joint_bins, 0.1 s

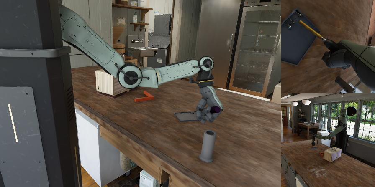R joints 79 41 62 -24 -100 1, 120 -608 35, -38 51 -77, -15 -86 -50, 0, tips 44 76 123, 27 50 77, 8 48 77, -13 45 71. Torso joints 572. Base. Camera -622 -312 425, 95 -3 -32, -3 -100 2

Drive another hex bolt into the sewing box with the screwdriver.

128 128 128 128 128 128 0 128 128 128 128 128 128 128 128 128 128 128 128 128 128 128 128
